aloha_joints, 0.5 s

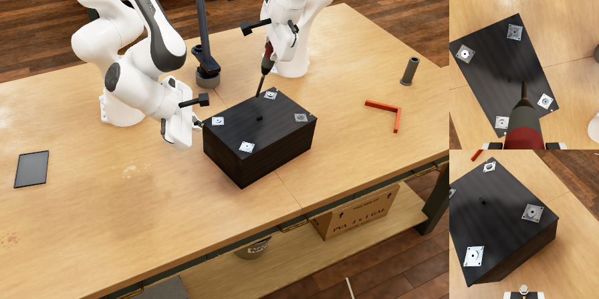R joints 28 -13 -22 153 62 44 -104, 475 -233 234, 12 69 -71, 90 -38 -22, 2. L joints 19 -11 19 123 17 69 -71, 421 21 378, -15 -15 -98, -97 22 11, 36. Camera 1279 -528 998, -64 30 -71, 43 91 0
[0.324, -0.189, 0.333, 2.152, 0.300, 1.210, -1.238, 0.44, 0.484, -0.220, -0.380, 2.662, 1.076, 0.766, -1.816, 0.03]

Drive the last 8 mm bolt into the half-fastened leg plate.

[0.330, 0.168, 0.347, 1.690, 0.354, 1.332, -0.903, 0.00, 0.484, -0.219, -0.380, 2.662, 1.077, 0.768, -1.818, 0.04]
